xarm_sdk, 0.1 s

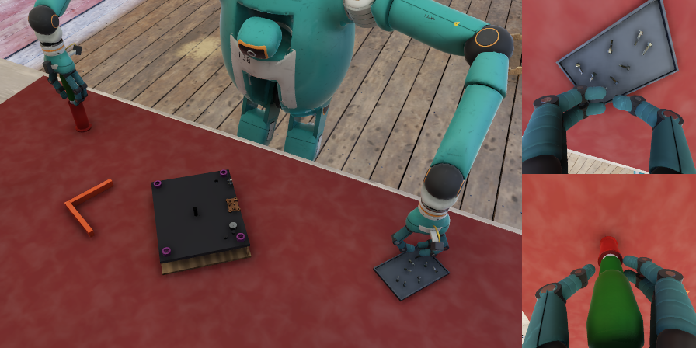R 385 -499 120, 1 3 -100, 1 100 3, 39, tips 0 -29 146, 12 28 146, -12 28 147. L 409 540 29, 0 0 -100, 40 -92 -1, 8, tips 0 13 130, 12 -12 131, -12 -12 131. Base. Camera 1147 494 918, -64 -31 -70, -44 90 1
right.set_servo_cartesian([385.4, -498.8, 120.0, 178.3, 0.4, 179.5])
right.set_gripper_position(265)
right.move_thumb(0.0, -28.5, 145.6)
right.move_index(11.5, 27.7, 146.4)
right.move_middle(-11.5, 28.1, 146.9)
left.set_servo_cartesian([409.3, 539.7, 28.7, -179.7, 0.2, 23.4])
left.set_gripper_position(54)
left.move_thumb(0.0, 13.3, 129.6)
left.move_index(11.5, -11.8, 130.5)
left.move_middle(-11.5, -11.7, 130.8)
base.move(0.0, 0.0, 0.0)

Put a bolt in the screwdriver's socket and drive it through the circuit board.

right.set_servo_cartesian([382.2, -498.2, 121.6, 179.3, 0.0, 179.2])
right.set_gripper_position(270)
right.move_thumb(0.0, -28.8, 145.6)
right.move_index(11.5, 28.1, 147.1)
right.move_middle(-11.5, 28.0, 146.9)
left.set_servo_cartesian([409.4, 539.6, 28.8, -179.7, 0.2, 23.4])
left.set_gripper_position(55)
left.move_thumb(0.0, 13.6, 129.5)
left.move_index(11.5, -11.7, 130.6)
left.move_middle(-11.5, -11.9, 130.9)
base.move(0.0, 0.1, 0.0)
